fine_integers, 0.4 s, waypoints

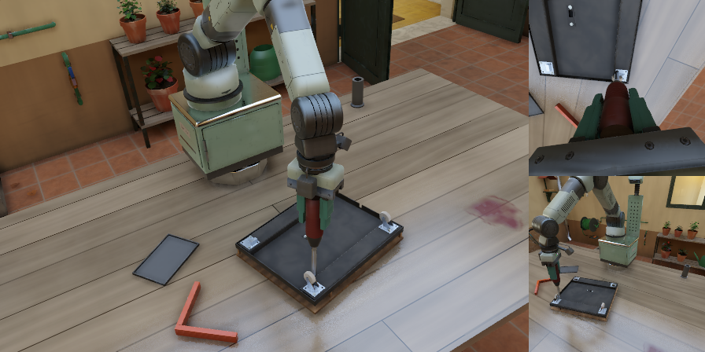R 547 -65 212, 2 -6 -100, 86 50 -2, 35. Camera 1191 -469 869, -73 35 -58, 48 87 -9
54695,-6521,21200,15405,26803,-712,3541

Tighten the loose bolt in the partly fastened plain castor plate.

54619,-6530,19915,15410,26799,-714,36
